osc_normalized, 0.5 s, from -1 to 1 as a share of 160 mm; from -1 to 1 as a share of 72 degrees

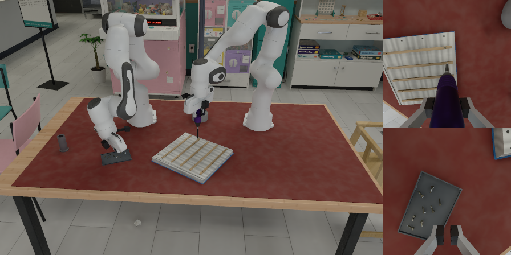R 468 -395 72, -10 22 -97, 67 73 10, 9. L 289 3 198, -3 -3 -100, -81 59 0, 35. Camera 1731 66 973, -86 -6 -51, -7 100 0

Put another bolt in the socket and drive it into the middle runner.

[-0.043, -0.326, -0.193, -0.149, -0.075, 0.055, 0.76, 0.000, 0.001, 0.000, 0.000, 0.000, 0.000, 0.36]
